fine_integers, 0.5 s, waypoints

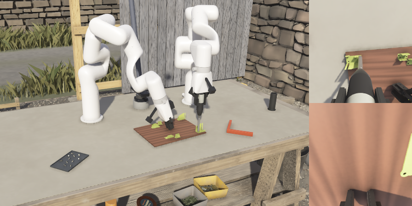R 373 1 36, 0 34 -94, -100 0 0, 16. L 474 119 188, -1 0 -100, 0 -100 0, 34. Camera 1772 -748 765, -84 40 -36, 43 91 1
37287,130,3624,-20279,20337,3575,1600,47428,11946,18802,31373,-28,-113,3432

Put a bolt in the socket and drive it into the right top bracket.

37284,139,3528,-20289,20330,3573,1600,47478,11982,18676,31373,-25,-108,1989
